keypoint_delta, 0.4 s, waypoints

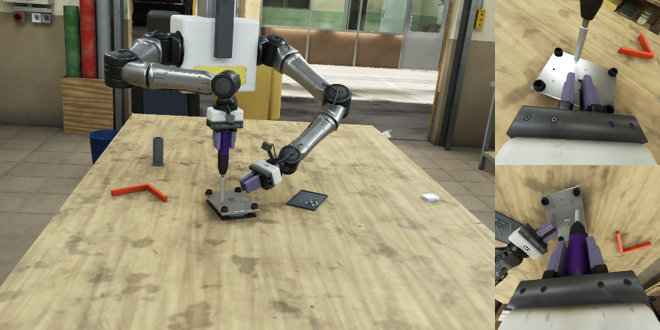R -43 413 1469, 1 100 0, -94 1 -35, 32. L 31 558 1523, -76 35 -54, -58 -1 81, 13. Base. Camera 633, 2 31 95, 100 -6 0

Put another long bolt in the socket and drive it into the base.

R500502500470500489530500511 L499500499503500496498500503 B500500500
